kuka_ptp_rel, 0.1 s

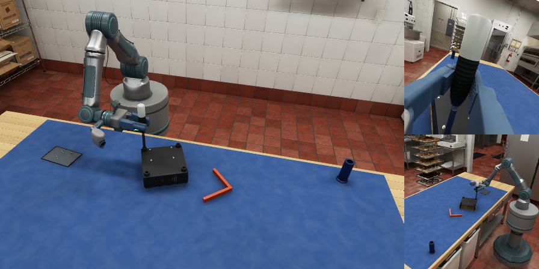R joints -2 37 114 96 87 29, 542 268 209, 7 100 -1, 100 -7 0, 26. Torso joints 56. Base. Camera 1429 695 884, -79 -17 -59, -23 97 3

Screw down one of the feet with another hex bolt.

PTP_REL {A1 -0.08, A2 0.00, A3 -0.01, A4 0.07, A5 -0.04, A6 0.00}
GRIP(0.0)
